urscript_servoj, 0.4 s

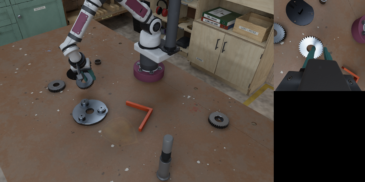R joints 3 40 100 -35 74 111, 327 -68 88, -37 -20 -91, -79 59 19, 29. Camera 737 746 758, -50 -57 -65, -75 66 0
servoj([0.0446, 0.6895, 1.7504, -0.6080, 1.2862, 1.9331])
rq_move(161)

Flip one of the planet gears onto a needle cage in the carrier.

servoj([-0.0347, 0.6073, 1.8488, -0.2926, 0.8945, 2.3680])
rq_move(252)
